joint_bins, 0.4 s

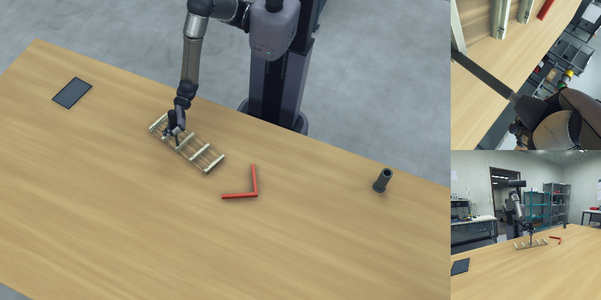R joints 137 4 0 115 -9 47 -78, 596 -179 131, 75 -52 -40, 54 84 -7, 0, tips 12 40 100, 19 38 104, 4 31 98, -9 33 66. Torso joints 683. Base. Camera 1353 456 1552, -47 -24 -85, -44 90 -1

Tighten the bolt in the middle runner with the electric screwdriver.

127 127 128 127 129 129 128 0 128 128 128 128 128 128 128 128 128 128 128 128 128 128 128 128
